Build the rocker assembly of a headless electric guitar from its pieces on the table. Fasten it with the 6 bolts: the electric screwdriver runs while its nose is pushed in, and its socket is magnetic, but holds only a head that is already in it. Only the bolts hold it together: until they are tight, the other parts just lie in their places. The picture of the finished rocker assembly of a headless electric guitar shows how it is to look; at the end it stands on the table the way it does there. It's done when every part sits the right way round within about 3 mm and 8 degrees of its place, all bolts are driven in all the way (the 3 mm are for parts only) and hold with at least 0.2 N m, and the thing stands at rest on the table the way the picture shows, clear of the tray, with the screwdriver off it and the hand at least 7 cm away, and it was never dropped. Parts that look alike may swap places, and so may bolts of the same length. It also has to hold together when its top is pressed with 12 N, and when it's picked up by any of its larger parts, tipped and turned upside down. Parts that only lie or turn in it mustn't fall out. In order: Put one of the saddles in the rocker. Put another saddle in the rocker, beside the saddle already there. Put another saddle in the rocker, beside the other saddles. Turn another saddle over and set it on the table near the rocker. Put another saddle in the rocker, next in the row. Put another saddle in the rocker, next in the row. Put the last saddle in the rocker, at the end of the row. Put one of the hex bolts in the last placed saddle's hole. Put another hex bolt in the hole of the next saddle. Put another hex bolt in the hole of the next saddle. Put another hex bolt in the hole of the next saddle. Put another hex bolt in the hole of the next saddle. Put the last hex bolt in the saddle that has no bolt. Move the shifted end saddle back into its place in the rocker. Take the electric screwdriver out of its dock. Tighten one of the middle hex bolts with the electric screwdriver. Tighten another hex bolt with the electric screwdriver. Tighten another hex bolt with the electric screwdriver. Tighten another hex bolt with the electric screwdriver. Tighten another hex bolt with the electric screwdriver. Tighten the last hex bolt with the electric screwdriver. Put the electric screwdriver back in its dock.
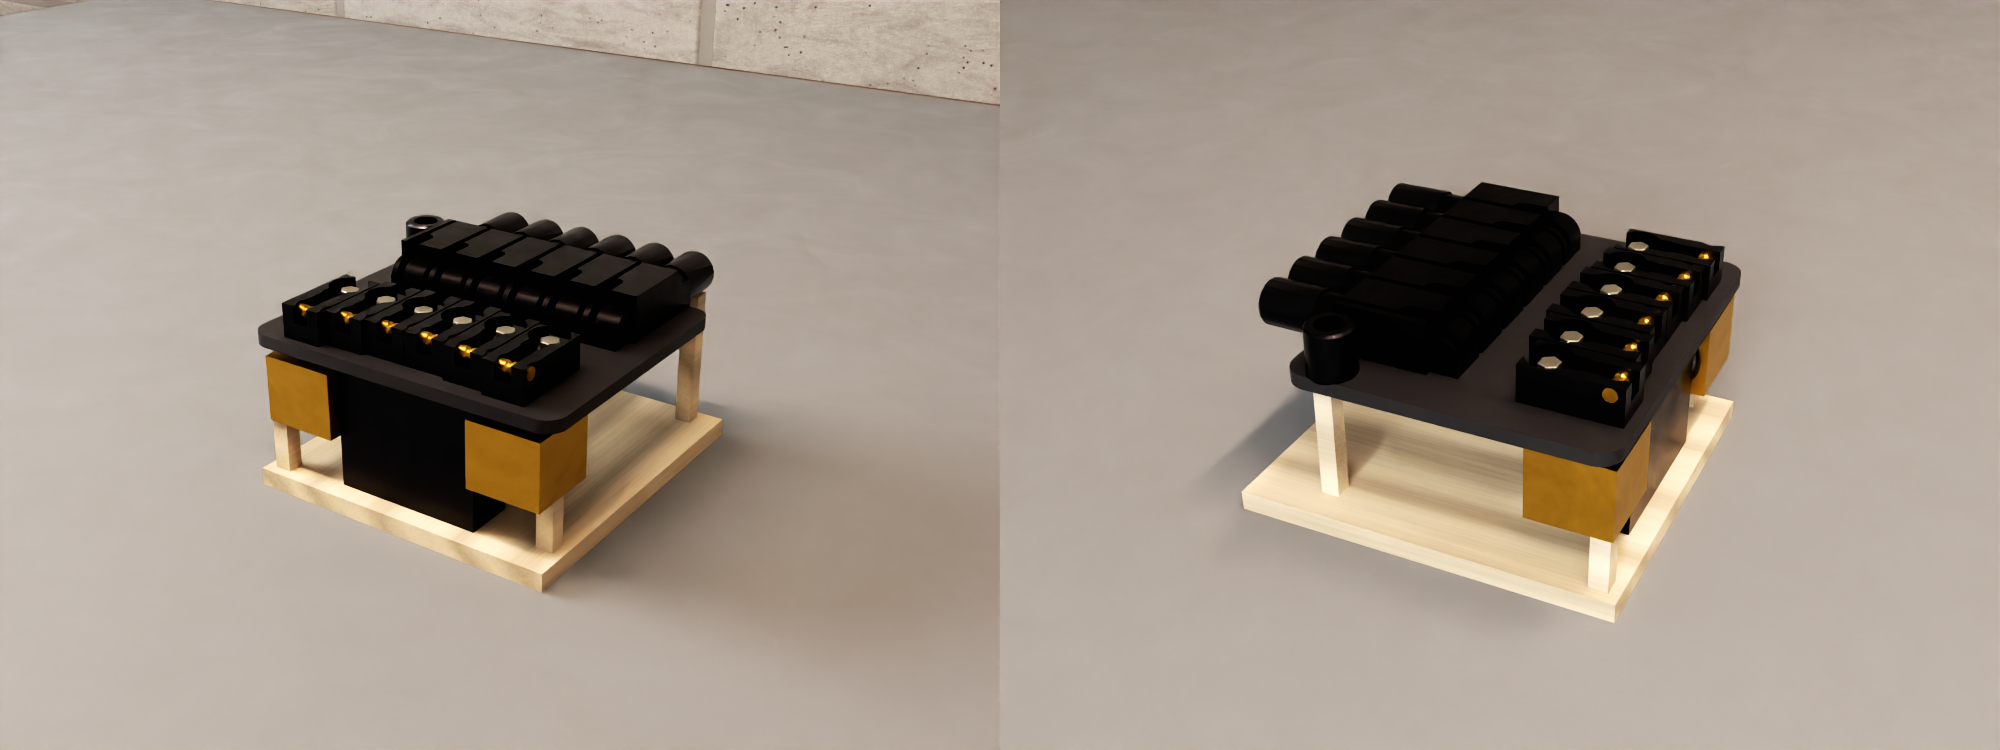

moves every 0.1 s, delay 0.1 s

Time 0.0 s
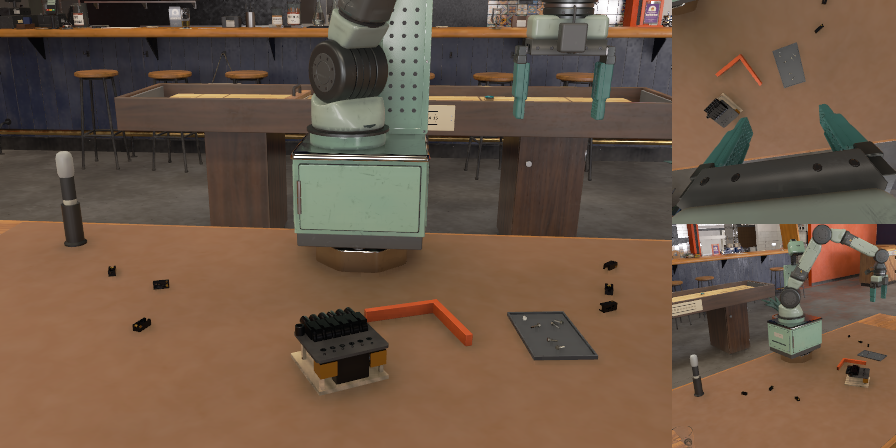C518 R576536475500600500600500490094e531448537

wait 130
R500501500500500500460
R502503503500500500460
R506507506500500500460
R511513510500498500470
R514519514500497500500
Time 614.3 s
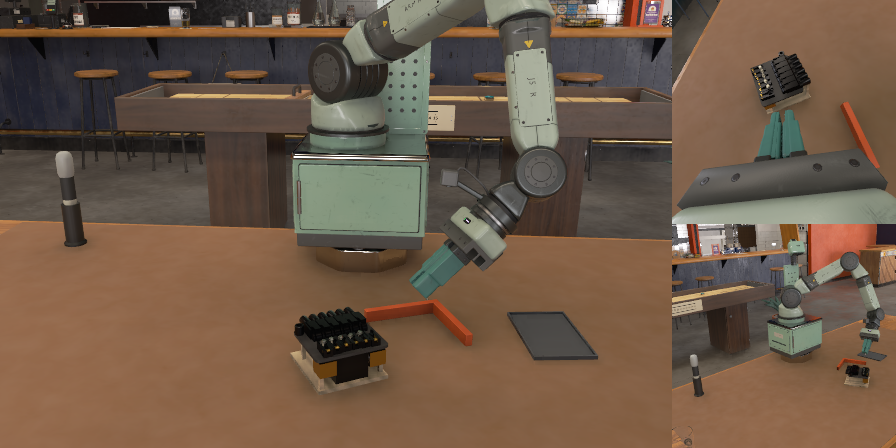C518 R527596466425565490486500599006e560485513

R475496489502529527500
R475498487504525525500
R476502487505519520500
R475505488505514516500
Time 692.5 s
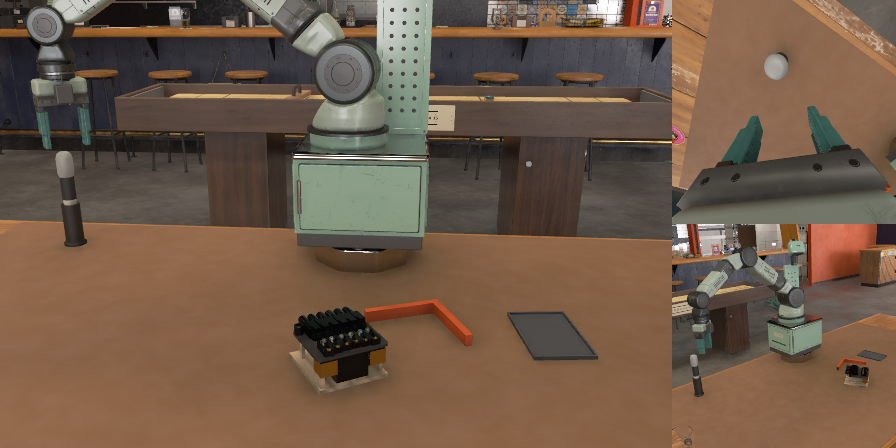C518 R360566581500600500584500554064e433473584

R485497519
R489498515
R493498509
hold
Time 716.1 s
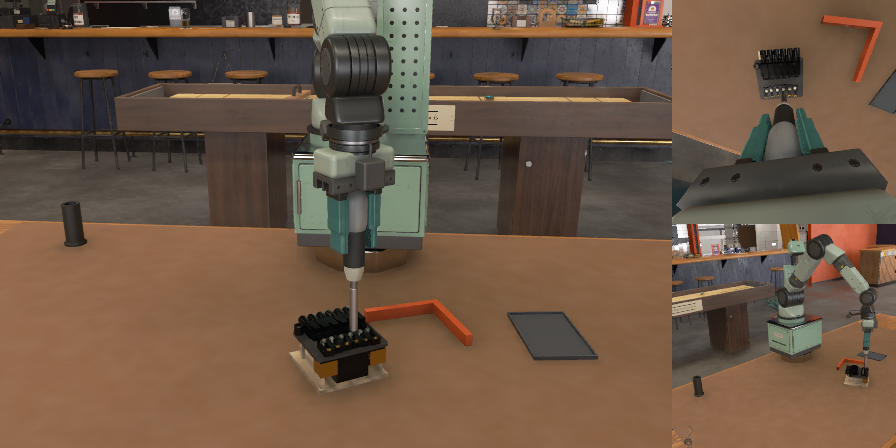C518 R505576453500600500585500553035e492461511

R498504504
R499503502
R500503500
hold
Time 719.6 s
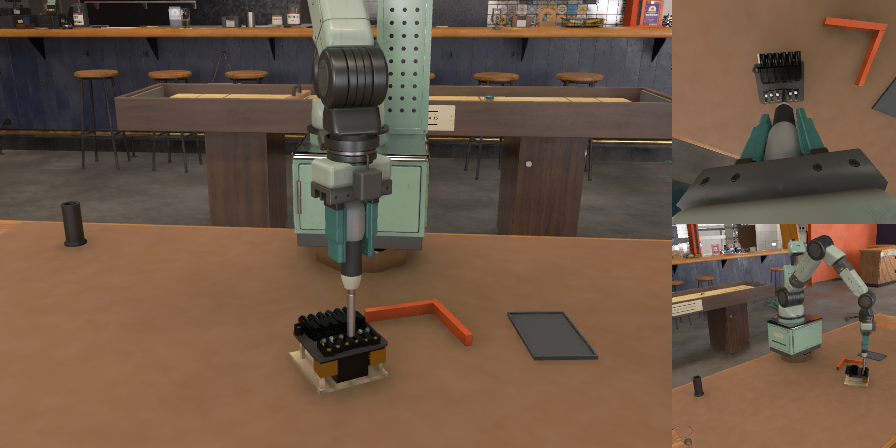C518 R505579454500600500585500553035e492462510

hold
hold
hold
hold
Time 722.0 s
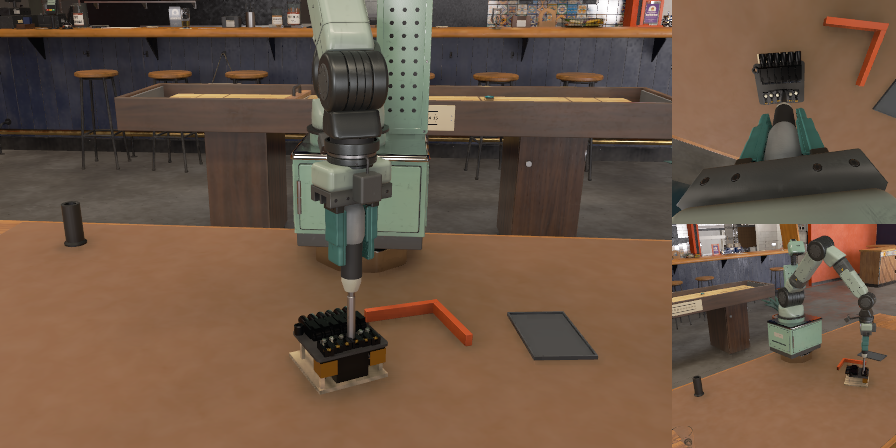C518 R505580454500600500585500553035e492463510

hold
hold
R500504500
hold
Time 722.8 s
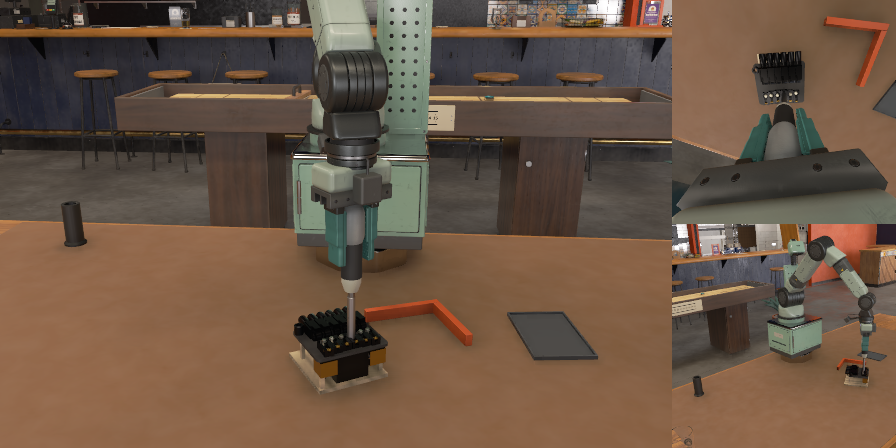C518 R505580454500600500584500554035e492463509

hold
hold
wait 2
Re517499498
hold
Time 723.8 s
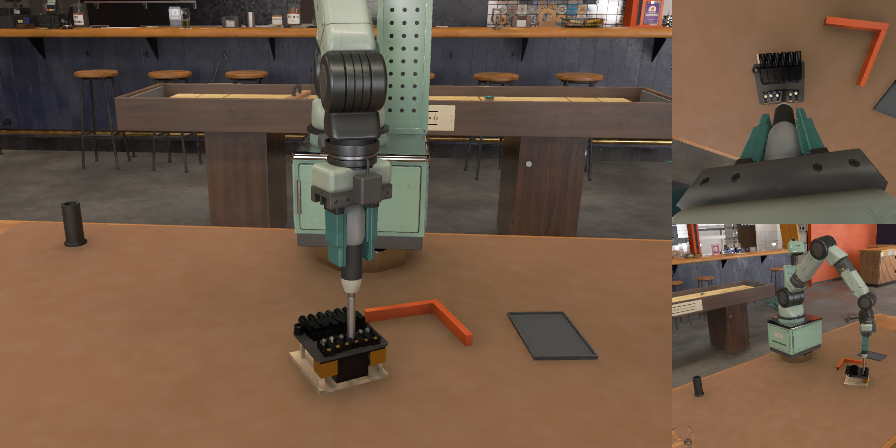C518 R505580454500600500584500553035e496462509

hold
hold
hold
hold
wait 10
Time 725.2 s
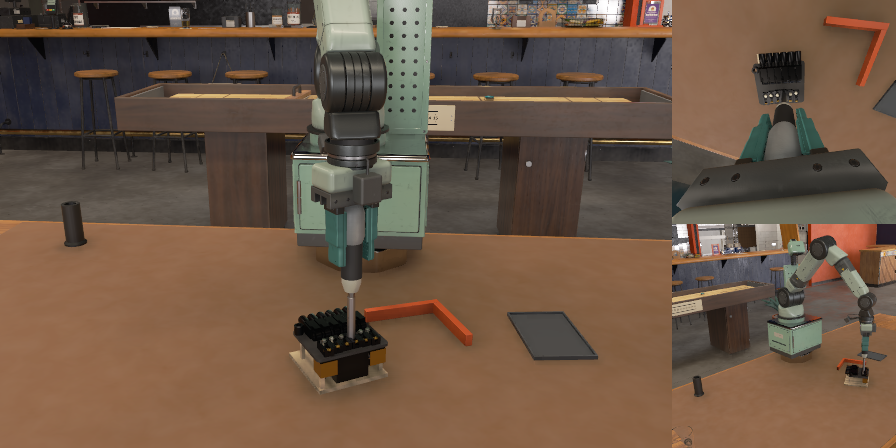C518 R505580454500600500585500553035e496462509

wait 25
R500501500
R500497500
R500492500
R501488501
R504486502
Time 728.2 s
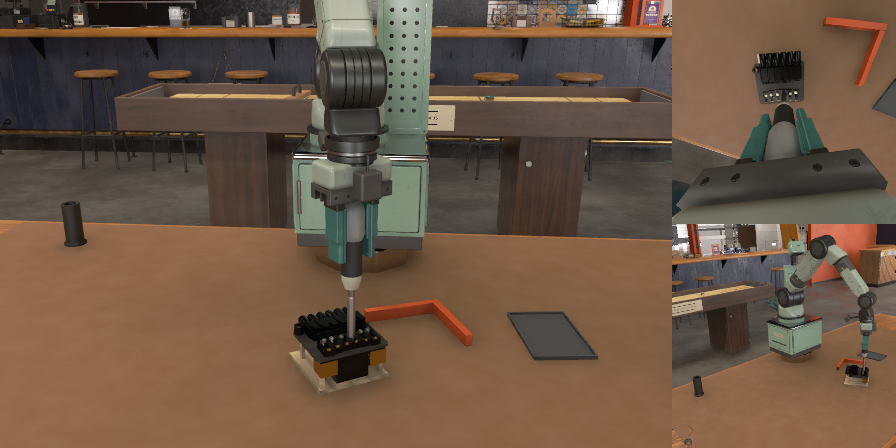C518 R505579454500600500585500553035e496462510

R508490504
R509497504501500500500
R507502503
R503503502
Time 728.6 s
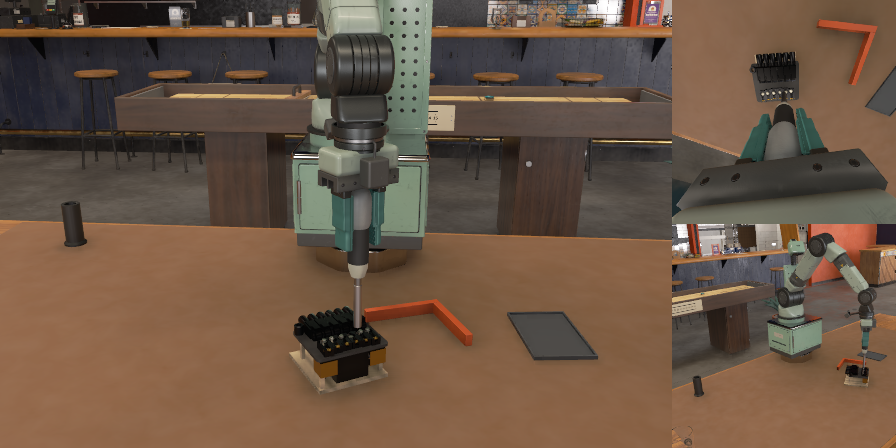C518 R507576456500600500584500553035e497459513

hold
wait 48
R500500500
R500501499
R500501499
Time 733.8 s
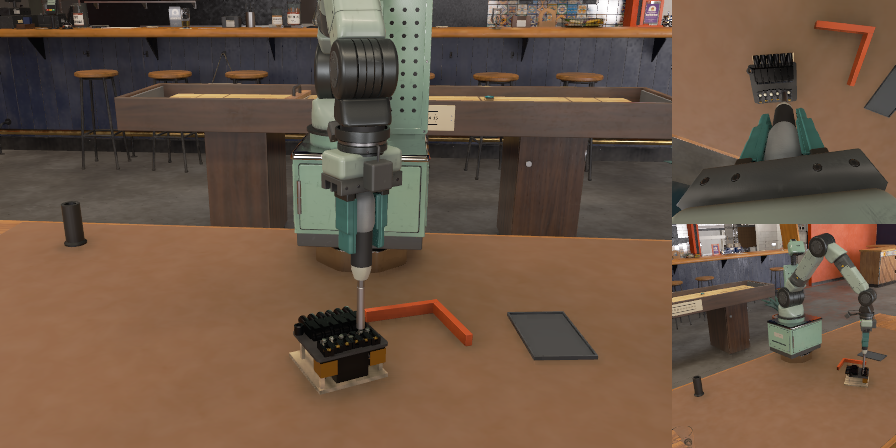C518 R508577456500600501585500553035e498460512

R500501499
R500502500
R500503500
R499502500
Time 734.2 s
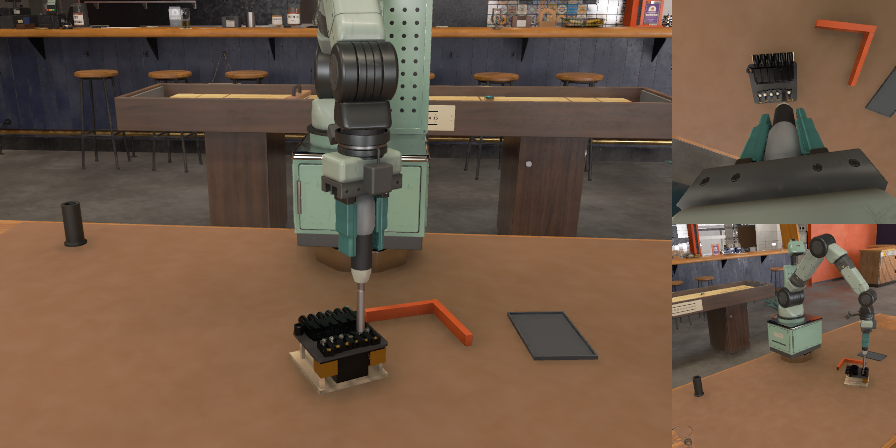C518 R508578456500600501585500553035e498460511

R498500499
R498500499
R498500499
hold
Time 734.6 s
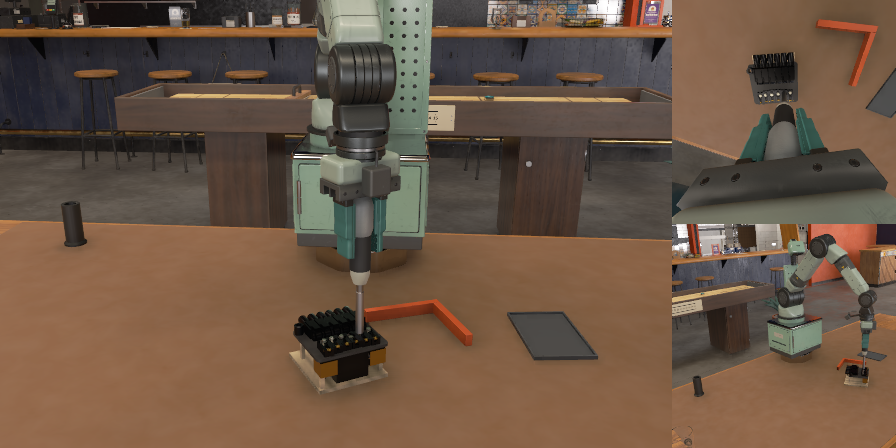C518 R508578456500600501584499554035e497461511

hold
hold
R500499500
R501499500
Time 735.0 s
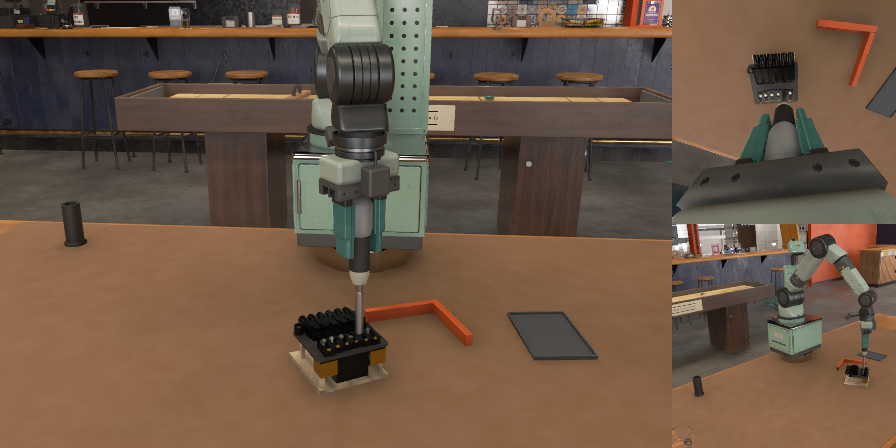C518 R507578456501600501585499553035e497461511

R502500501
hold
R501500500
hold
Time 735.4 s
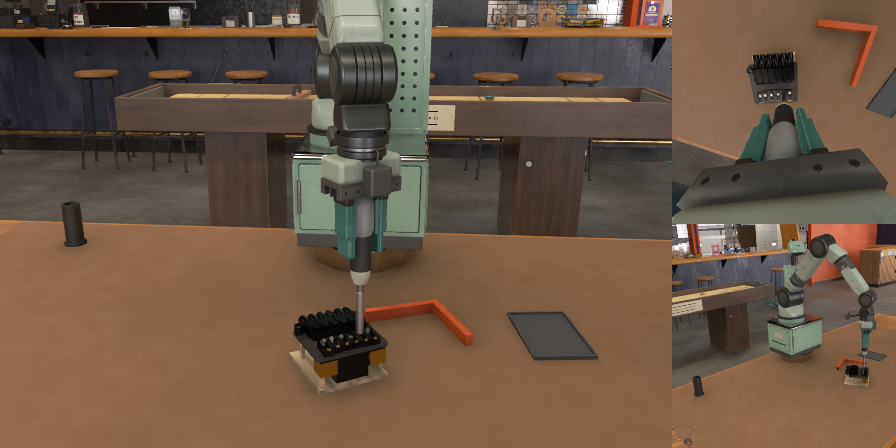C518 R508578456500600501585500553035e498461511

hold
hold
hold
hold
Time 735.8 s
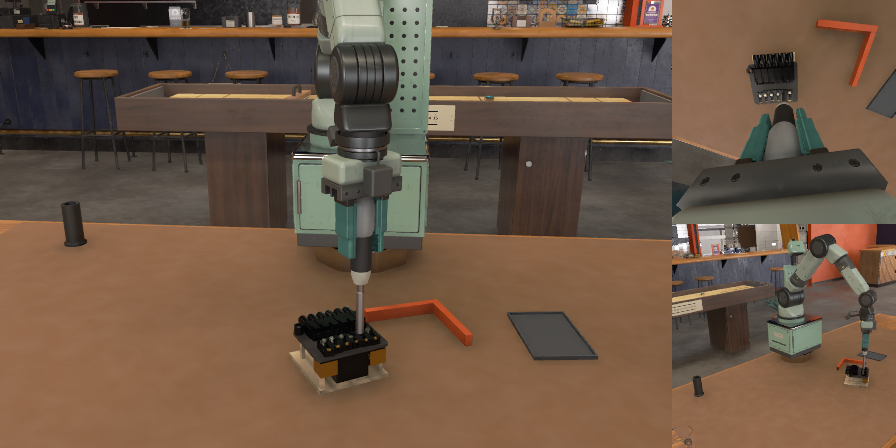C518 R508578456500600501585500553035e498461511

hold
R500501500
R500502500
R500503500
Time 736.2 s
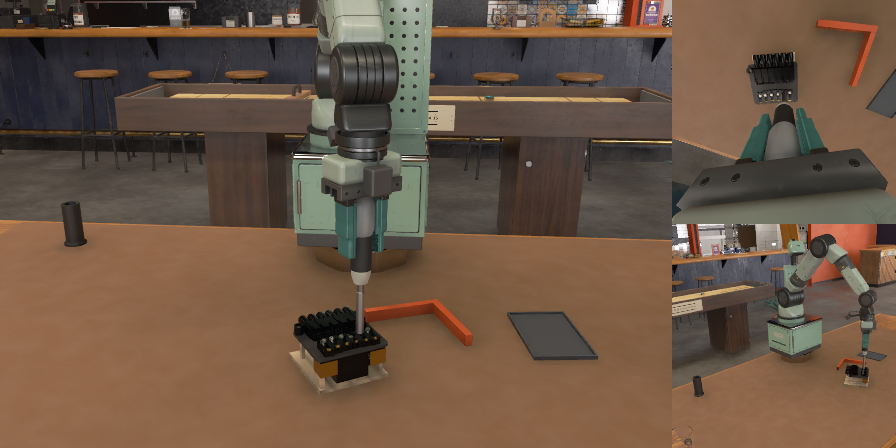C518 R508578456500600501585500553035e498461511

R500504500
hold
R500503500
R500503500
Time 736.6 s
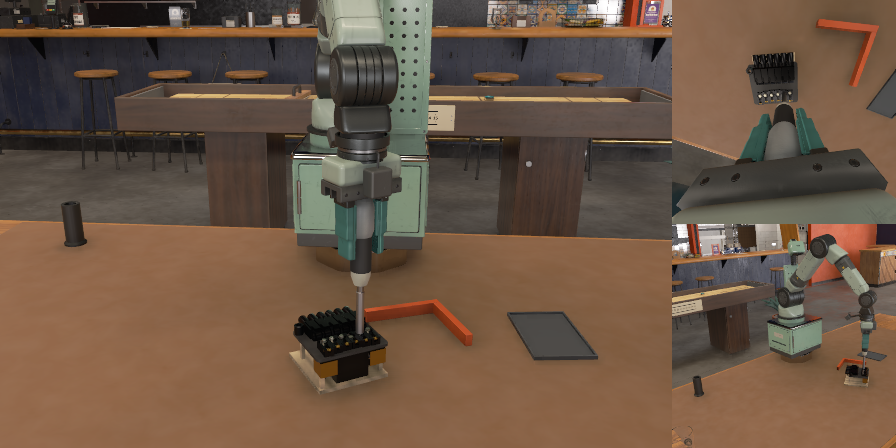C518 R508579456500600501585500553035e498461511

R500504500
hold
hold
hold
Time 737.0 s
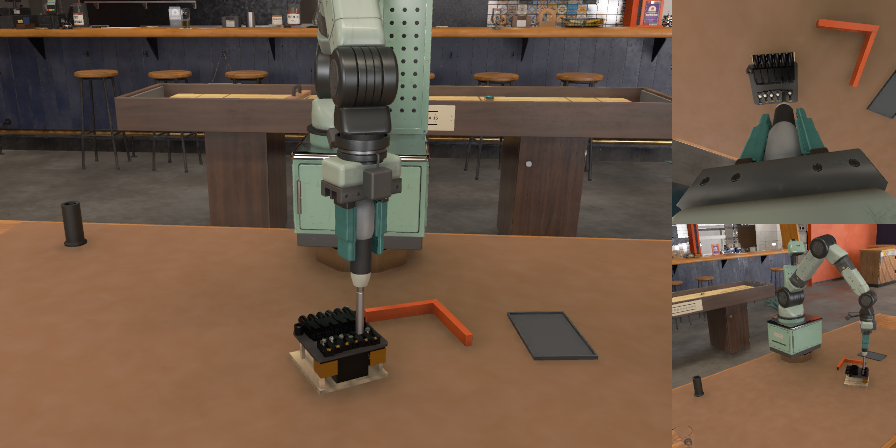C518 R508579456500600501585500553035e498461511

R500504500
hold
R500504500
hold
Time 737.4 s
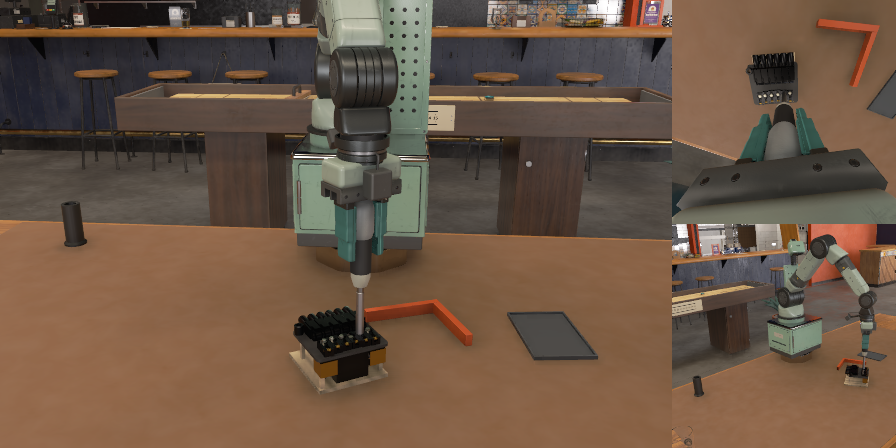C518 R508579456500600501585500553035e498461510

R500504500
hold
R500504500
hold
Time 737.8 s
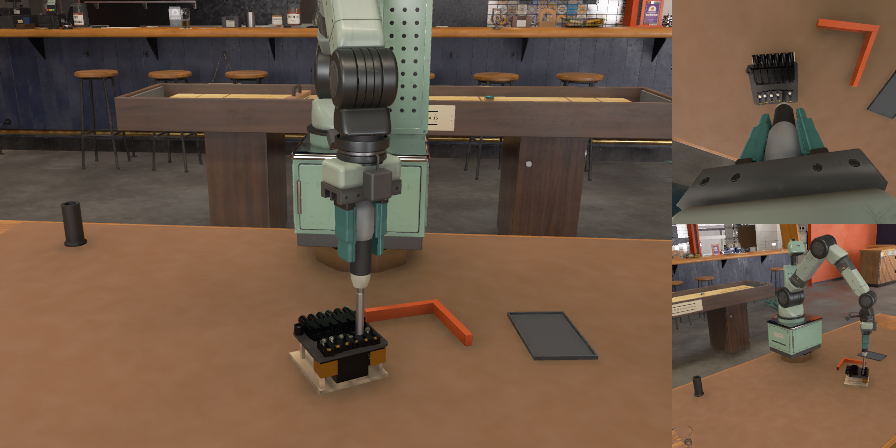C518 R508579456500600501585500553035e498461510

R500504500
hold
R500504500
hold
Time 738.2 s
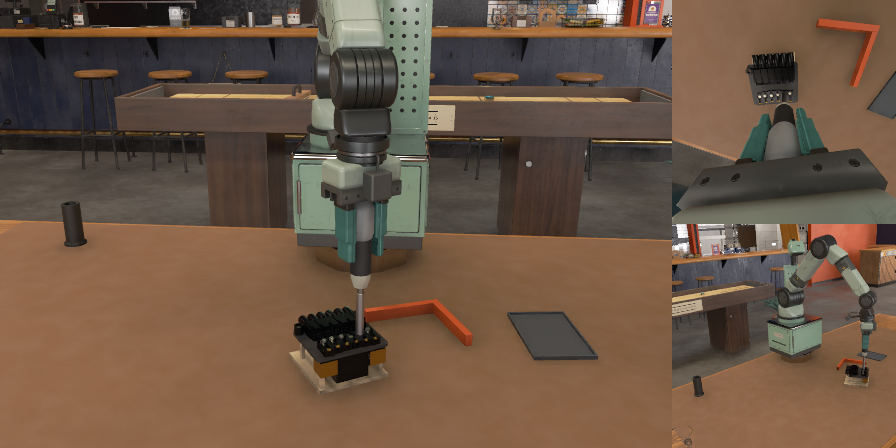C518 R508579456500600501585500553035e498461510

R500504500
hold
R500504500
hold
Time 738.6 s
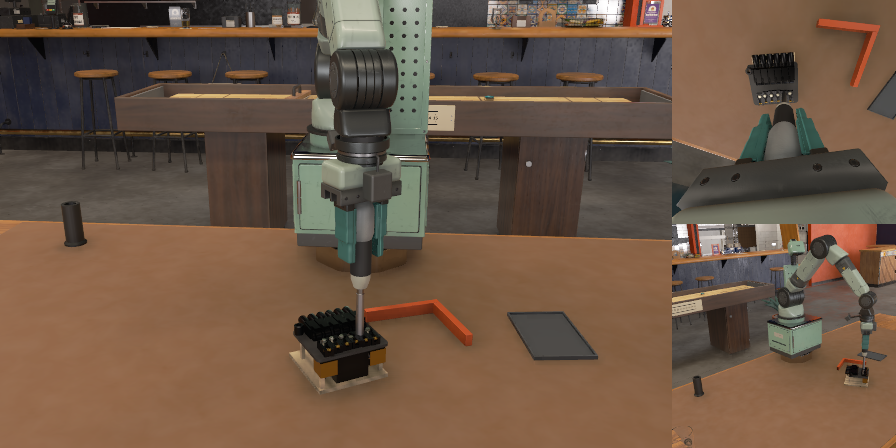C518 R508580456500600501585500553035e498462510

R500504500
hold
R500504500
hold
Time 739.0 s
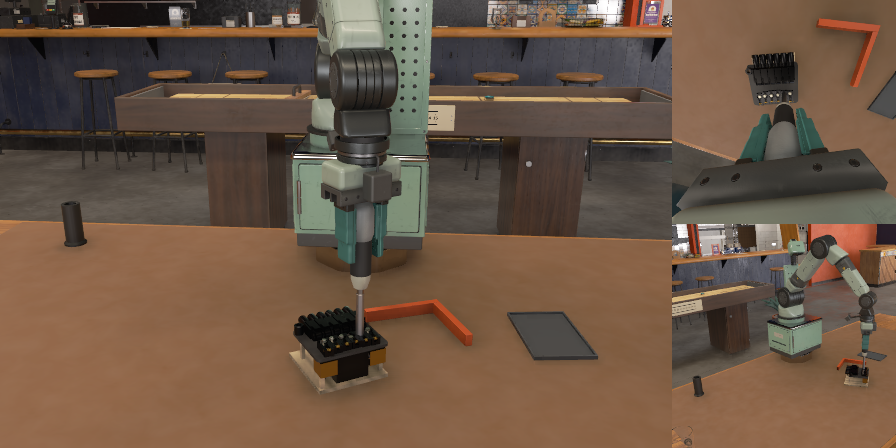C518 R508580456500600501585500553035e498462510

R500504500
hold
R500504500
hold
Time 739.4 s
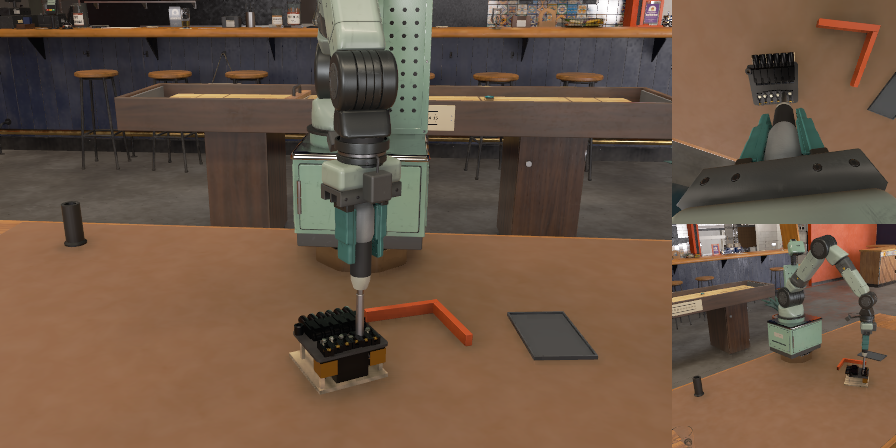C518 R508580456500600501585500553035e498462510

R500504500
hold
R500504500
hold
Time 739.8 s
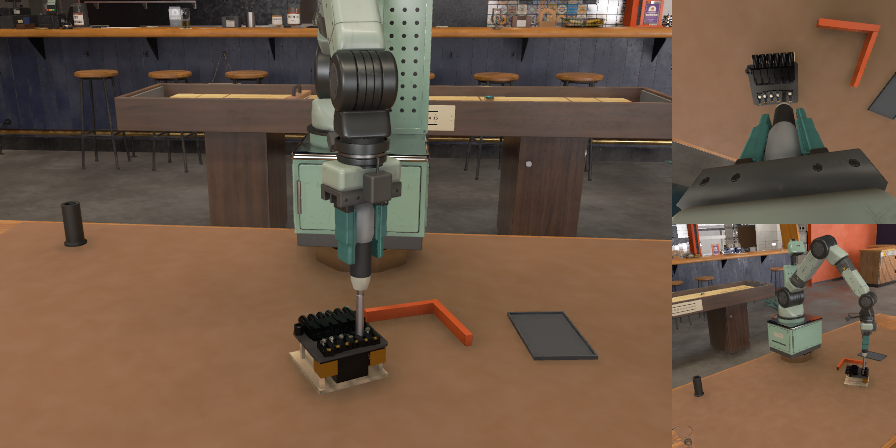C518 R508580456500600501585500553035e498462510

R500504500
hold
R500504500
hold
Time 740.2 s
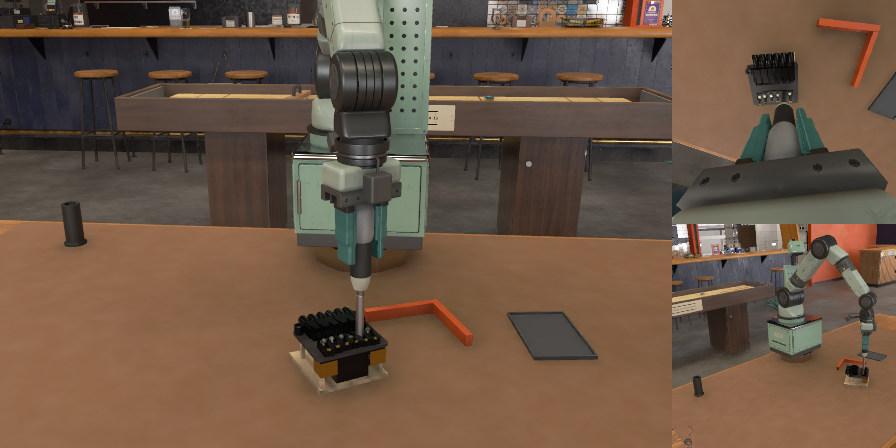C518 R508580456500600501585500553035e498462510

R500504500
R500504500
hold
hold
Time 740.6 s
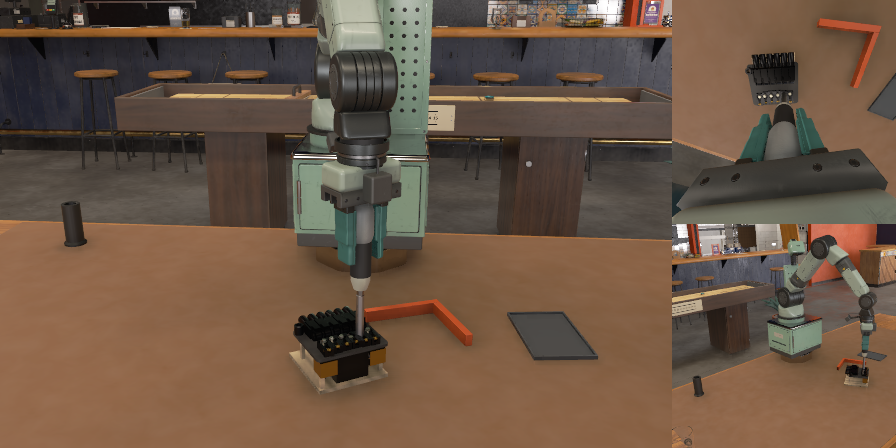C518 R508580456500600501584500554035e497462510

hold
hold
Re507501499
hold
hold
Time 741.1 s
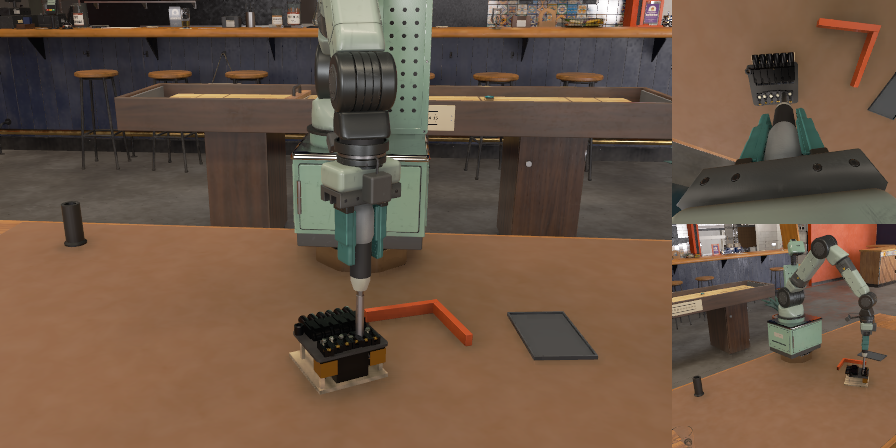C518 R508580456500600501584500554035e499462510

hold
hold
hold
hold
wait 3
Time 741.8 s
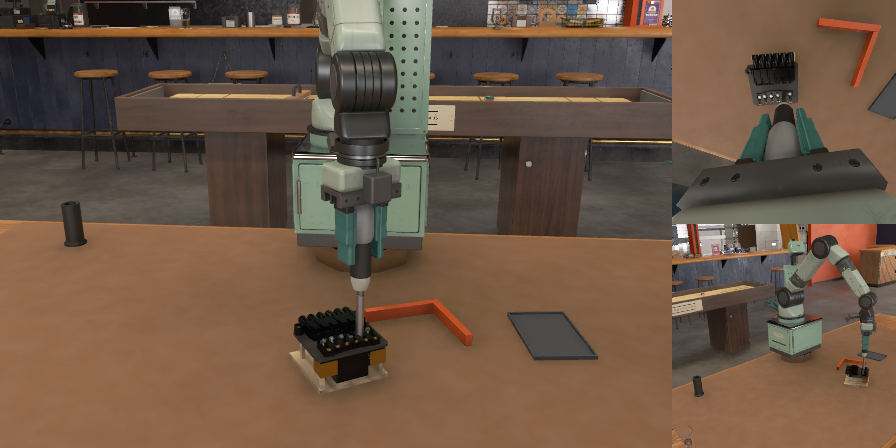C518 R508580456500600501584500554035e499462510

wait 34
R500503500
R500500501
R500496501
R500491500
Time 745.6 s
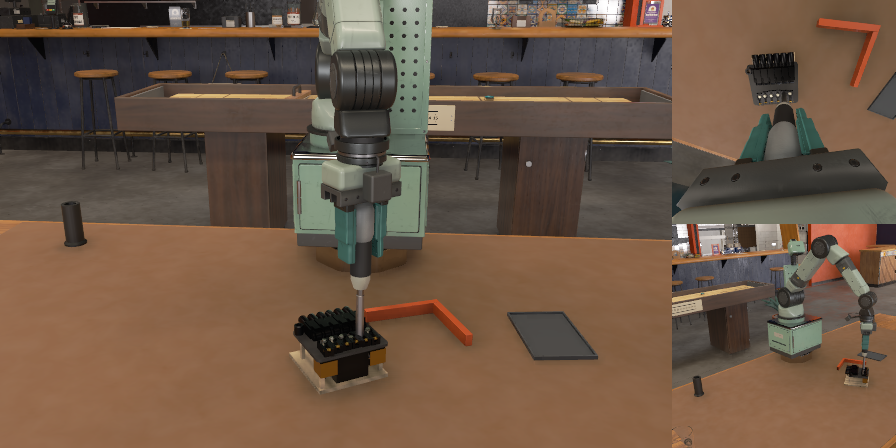C518 R508580456500600501584500554035e499461510

R501487501
R505487504
R508494506
R508500505
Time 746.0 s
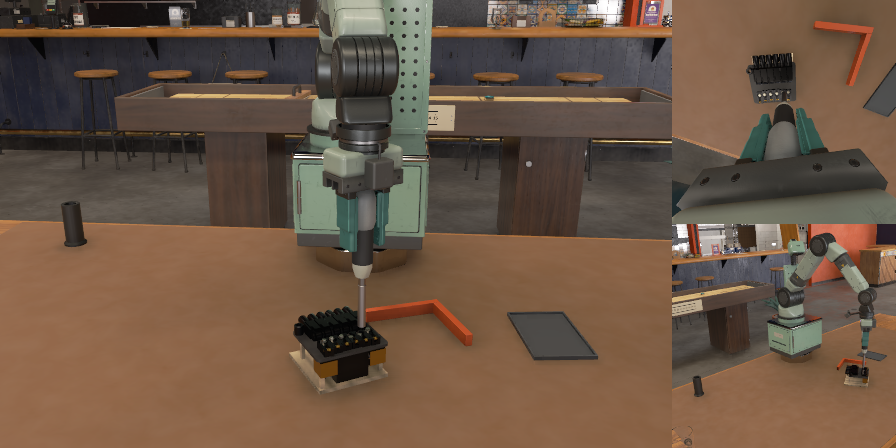C518 R510576457500600501585500553035e500459513

R504502503
hold
hold
hold
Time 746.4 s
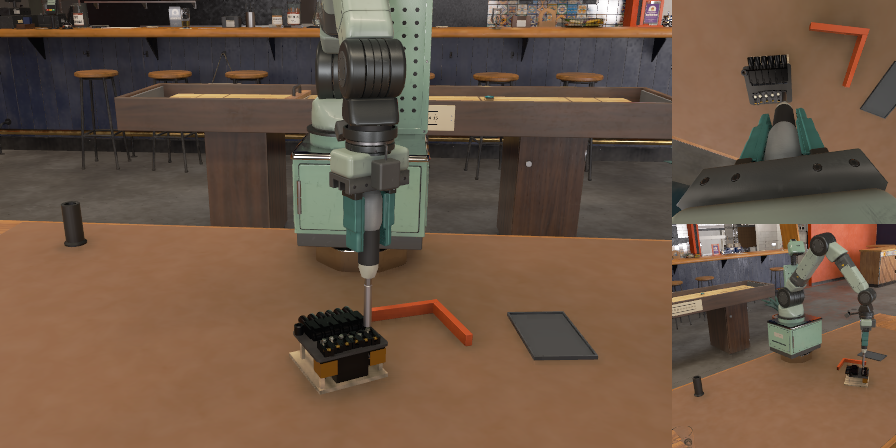C518 R511577458500600501585500553035e501459513

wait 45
R500500500
R500501499
R500501499
R500501499
R500501500
R500502500
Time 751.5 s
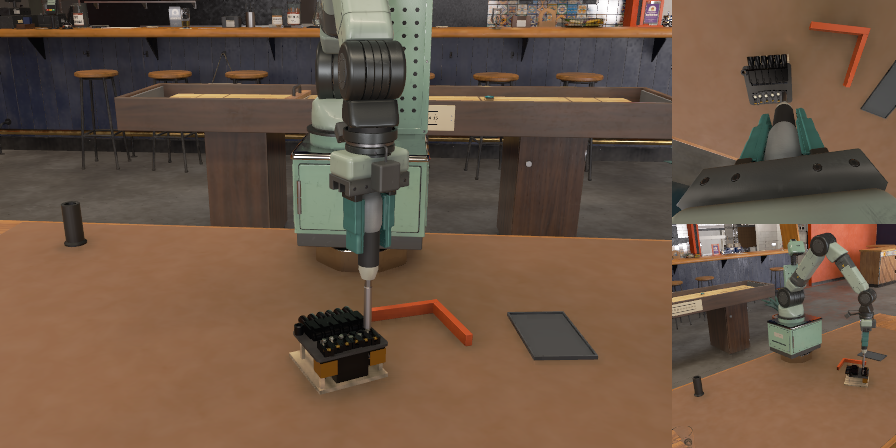C518 R511577458500600501585500553035e501459512

R501502500
R502502499
R503502499
hold
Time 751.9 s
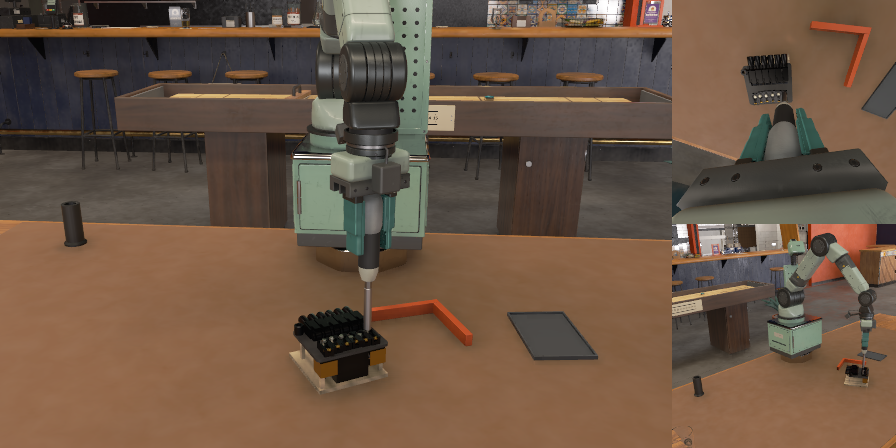C518 R511578458499600501585500553035e501460512

R503502500499500499500
R502501500
hold
R499499500
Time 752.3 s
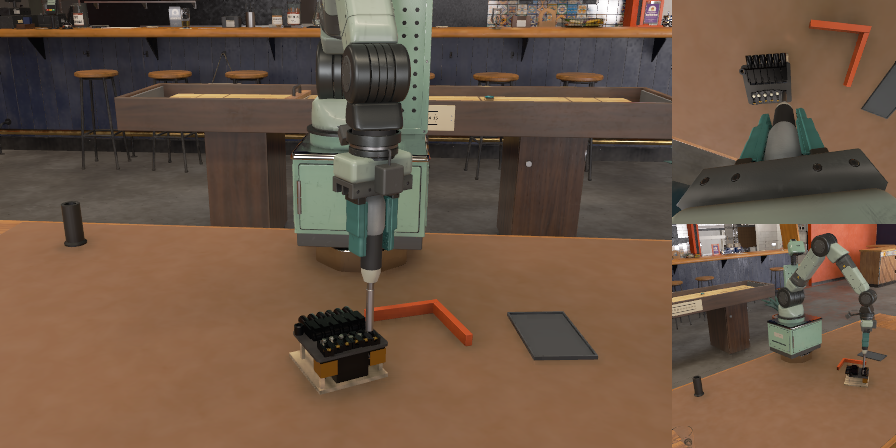C518 R511578458499600500585500553035e502460512

R498499500
hold
R499500499
hold
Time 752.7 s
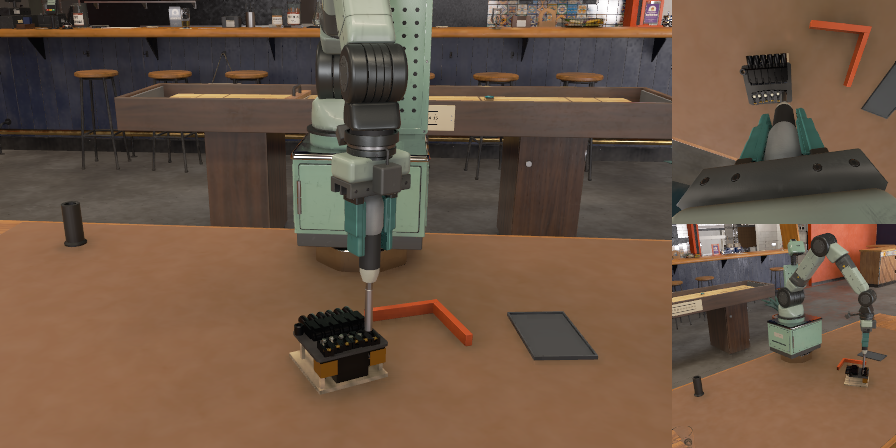C518 R511578458500600500585500553035e501459512

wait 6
R500501500
R500502500
R500503500
R500504500
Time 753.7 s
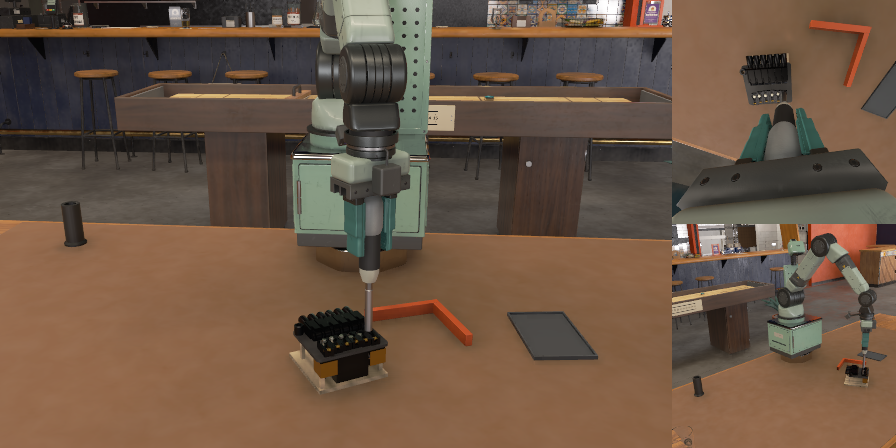C518 R511578457500600501585500553035e501460512

hold
hold
R500503500
R500504500
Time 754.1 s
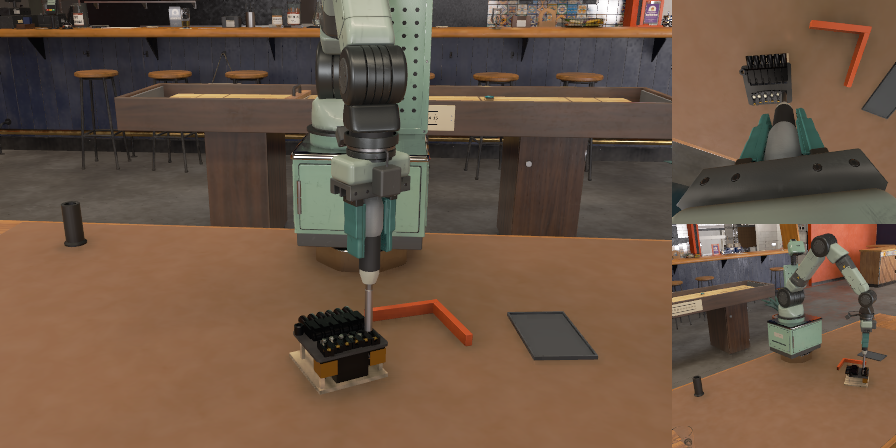C518 R511579458500600501585500553035e501460512

hold
hold
hold
R500504500
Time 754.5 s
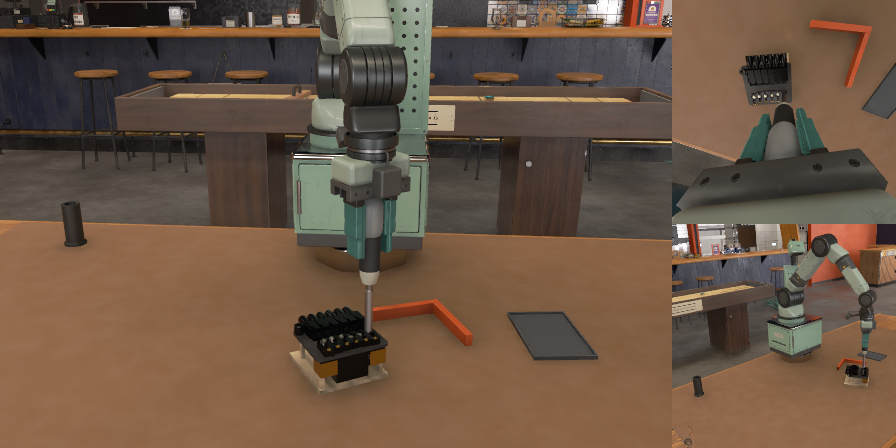C518 R511579457500600501585500553035e501460511

hold
hold
hold
R500504500
